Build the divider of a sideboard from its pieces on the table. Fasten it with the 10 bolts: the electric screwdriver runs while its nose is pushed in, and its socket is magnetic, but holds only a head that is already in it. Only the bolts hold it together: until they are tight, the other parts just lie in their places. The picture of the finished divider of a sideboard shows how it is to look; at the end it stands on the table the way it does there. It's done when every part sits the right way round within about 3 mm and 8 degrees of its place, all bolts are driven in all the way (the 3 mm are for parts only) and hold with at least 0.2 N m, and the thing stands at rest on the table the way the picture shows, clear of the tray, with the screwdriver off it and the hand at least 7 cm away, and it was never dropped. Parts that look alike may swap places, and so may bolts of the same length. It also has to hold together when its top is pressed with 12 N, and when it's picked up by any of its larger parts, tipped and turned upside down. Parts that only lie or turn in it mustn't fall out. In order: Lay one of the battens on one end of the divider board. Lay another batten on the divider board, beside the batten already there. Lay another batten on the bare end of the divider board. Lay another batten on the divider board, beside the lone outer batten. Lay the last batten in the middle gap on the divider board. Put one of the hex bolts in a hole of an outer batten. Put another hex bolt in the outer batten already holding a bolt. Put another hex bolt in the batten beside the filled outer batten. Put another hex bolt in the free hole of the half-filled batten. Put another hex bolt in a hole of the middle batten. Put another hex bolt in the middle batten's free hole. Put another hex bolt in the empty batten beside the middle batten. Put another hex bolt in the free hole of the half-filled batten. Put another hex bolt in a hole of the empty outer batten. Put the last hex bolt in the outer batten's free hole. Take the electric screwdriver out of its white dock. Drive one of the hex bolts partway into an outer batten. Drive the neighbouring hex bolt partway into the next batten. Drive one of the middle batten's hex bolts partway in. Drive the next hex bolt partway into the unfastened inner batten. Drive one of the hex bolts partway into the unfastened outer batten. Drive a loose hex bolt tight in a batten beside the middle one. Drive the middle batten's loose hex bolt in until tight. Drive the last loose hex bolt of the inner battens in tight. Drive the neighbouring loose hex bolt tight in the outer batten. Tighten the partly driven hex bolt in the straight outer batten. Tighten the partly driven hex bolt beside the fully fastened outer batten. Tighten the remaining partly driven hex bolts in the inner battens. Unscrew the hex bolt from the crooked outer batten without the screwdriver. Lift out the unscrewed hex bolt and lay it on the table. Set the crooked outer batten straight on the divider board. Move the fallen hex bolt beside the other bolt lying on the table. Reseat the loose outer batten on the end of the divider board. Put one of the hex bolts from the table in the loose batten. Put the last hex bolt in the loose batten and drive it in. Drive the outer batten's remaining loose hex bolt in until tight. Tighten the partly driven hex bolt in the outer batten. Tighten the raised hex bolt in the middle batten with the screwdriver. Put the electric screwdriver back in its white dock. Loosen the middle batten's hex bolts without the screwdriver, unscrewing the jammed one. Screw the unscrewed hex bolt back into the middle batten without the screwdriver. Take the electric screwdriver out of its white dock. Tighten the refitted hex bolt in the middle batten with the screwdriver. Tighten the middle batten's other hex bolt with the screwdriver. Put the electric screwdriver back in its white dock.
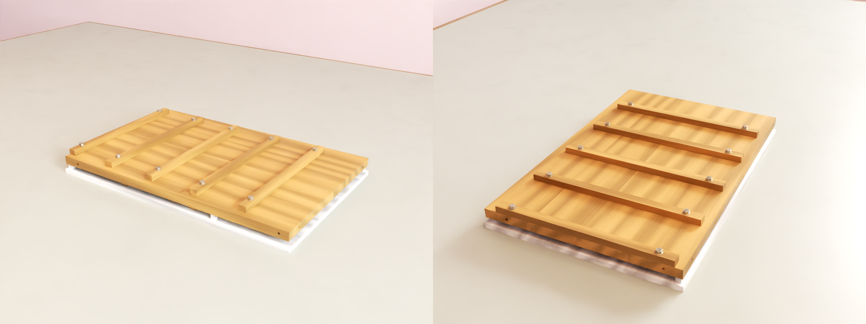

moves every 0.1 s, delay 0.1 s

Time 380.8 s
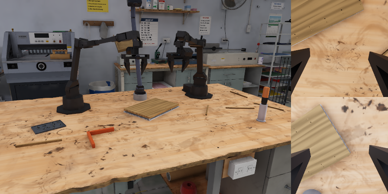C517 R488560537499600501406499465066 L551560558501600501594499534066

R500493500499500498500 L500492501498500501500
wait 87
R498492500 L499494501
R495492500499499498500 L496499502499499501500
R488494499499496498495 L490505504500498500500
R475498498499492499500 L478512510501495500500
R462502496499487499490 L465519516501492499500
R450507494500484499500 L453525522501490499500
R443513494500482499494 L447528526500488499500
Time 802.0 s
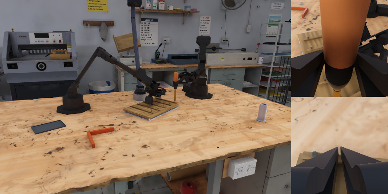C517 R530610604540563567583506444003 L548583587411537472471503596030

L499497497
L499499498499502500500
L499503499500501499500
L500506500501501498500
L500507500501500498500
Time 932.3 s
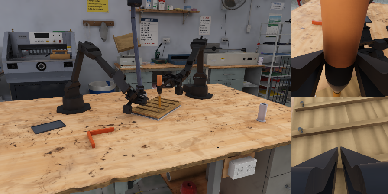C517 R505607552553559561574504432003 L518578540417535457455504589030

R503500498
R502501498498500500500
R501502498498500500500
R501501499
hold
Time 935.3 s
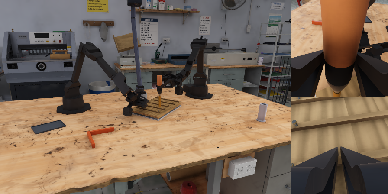C517 R505610552553560560573503432003 L518578540417535457455504589030

hold
L499479500
L498482499497500502500
L497480499
L497477500496501503500
L496473501
L496471500
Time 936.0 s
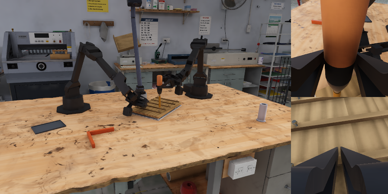C517 R505610552553560560573503432003 L518579540417536457455503589030

L496470500
hold
L497471500
hold
hold
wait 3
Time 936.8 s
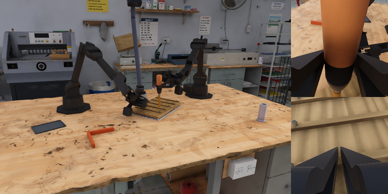C517 R505610552553560560573504432003 L517578540417536458456503590030

hold
hold
hold
hold
hold
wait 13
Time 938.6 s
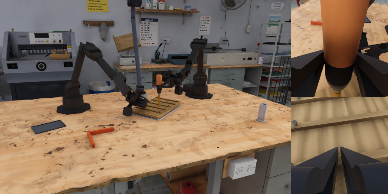C517 R505610552553560560573504432003 L517578540417535458456503590030

hold
hold
hold
hold
hold
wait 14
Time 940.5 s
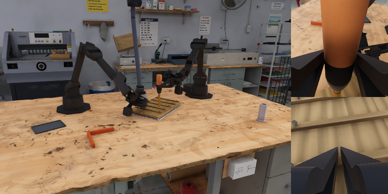C517 R505610552553559560573504432003 L517578540417535458456504590030

hold
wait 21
L498473500495500504500
L498471500
L498469500494500504500
L498467501494500505500
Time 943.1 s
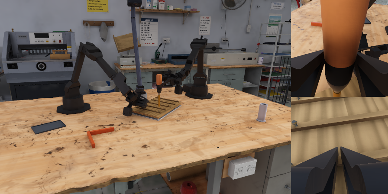C517 R505610552553559560573504432003 L517577540417535457456504590030

L497464501493500505500
L498463502493500505500
L498464502
L498466502
L499469501495500504500
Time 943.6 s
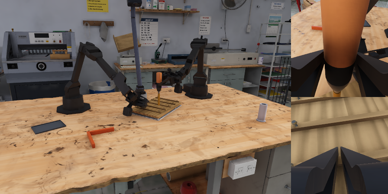C517 R505610552553559560573504432003 L517574540416532457456505590030

hold
L499471501
hold
hold
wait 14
L500481501496500503500
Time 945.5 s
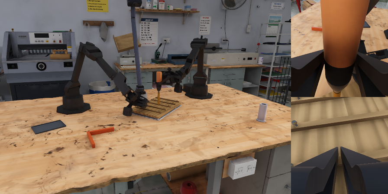C517 R505610552553559560573504432003 L516574541416532457456505590030

L501495501498500502500
L502505502499501502500
L503512502501502502500
L503512500501503502500
L502506499500504502500
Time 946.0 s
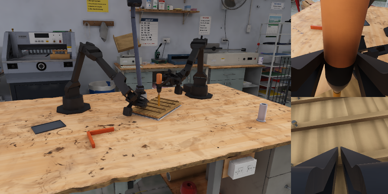C517 R505610552553559560573504432003 L517577541415532458457506590030

L501499498499505502500
L499497499499505502500
L499494498498504502500
hold
L499488497
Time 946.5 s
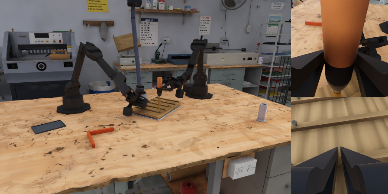C517 R505610552553559560573504432003 L518582542413533463462504593030

hold
hold
hold
hold
L498488497
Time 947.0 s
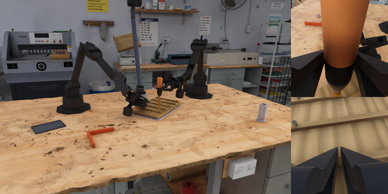C517 R505610552553559560573504432003 L518582542413532463463504593030

L498490497498501502500
L498492498498503502500
L499494498498504502500
L499495497498504502500
L500494496498504502500
L499496497498503501500
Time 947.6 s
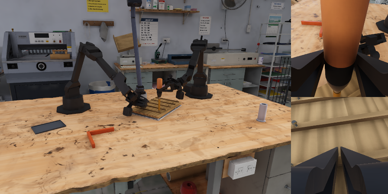C517 R505610552553559560573504432003 L517583542411532467467504594030

L499502498499502499500
L500507499501500498500
L500511499501500497500
L501512499
hold
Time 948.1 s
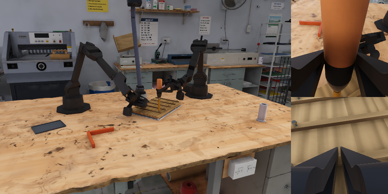C517 R505610552553559560573504432003 L517585542411533469468504595030

hold
L500510501502500498500
hold
hold
hold
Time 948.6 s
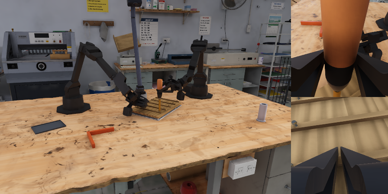C517 R505610552553559560573504432003 L518584541411533468468506595030

hold
L499503502502500499500
L499488501499499501500
L499475500497499503500
L499469498497498503500
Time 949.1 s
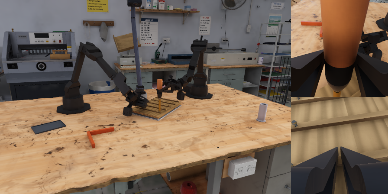C517 R505610552553559560573504432003 L518583541411532467468506594030

L499466497497497503500
L498460497496496503500
L497454499494495503500
L496452501494493503500
L495453503495492503500
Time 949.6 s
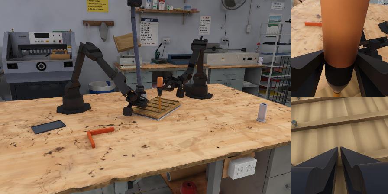C517 R505610552553559560573504432003 L518580540413533464463504593030

L496459503496493504500
L497466503497495504500
hold
hold
hold
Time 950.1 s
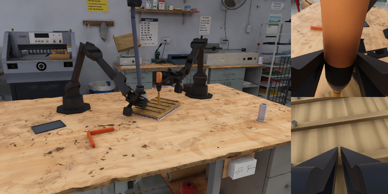C517 R505610552553559560573504432003 L517574541416532457456505590030

hold
L500475502
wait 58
R499503500499499501500
hold
hold
hold
hold
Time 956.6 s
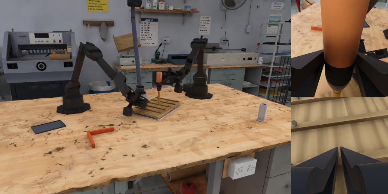C517 R505610552553559560573504432003 L517574541416532457456504590030

hold
hold
hold
hold
hold
hold
hold
hold
L500477501
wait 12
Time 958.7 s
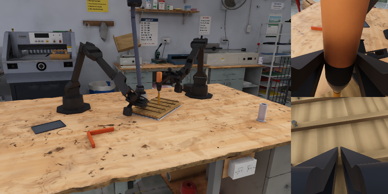C517 R505610552553560560573503432003 L517574541416532457456504590030

hold
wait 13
L500479501
L500489501497500502500
L501499500498500502500
L501507500499501502500
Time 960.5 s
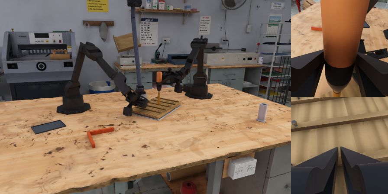C517 R505610552553560560573503432003 L517574541416532457456505590030

L501512500500502502500
L501509499500503502500
L501503498499505502500
L500498498499505502500
L499495498499505501500
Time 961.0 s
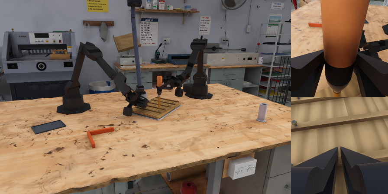C517 R505610552553560560573503432003 L517581542414532461460504592030

L498491497498503502500
hold
hold
L499487496
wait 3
L499488497498501502500
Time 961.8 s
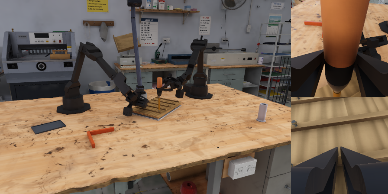C517 R505610552553560560573503432003 L517582542413533464463504593030

L499490497498502502500
L499492497498503502500
L499494496497504502500
L499494496497504502500
L499494496497504502500
L499498497499502501500
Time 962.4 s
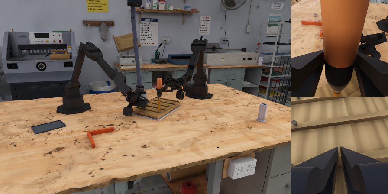C517 R505610552553560560573503432003 L517583542411533467466504594030

L500504499501501499500
L500508499501500498500
L501512500502500497500
hold
L502510500
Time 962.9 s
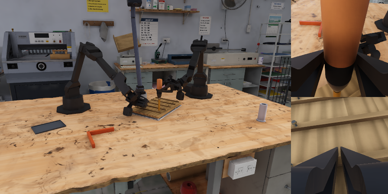C517 R505610552553560560573503432003 L517585542411533469468504595030

hold
hold
hold
hold
hold
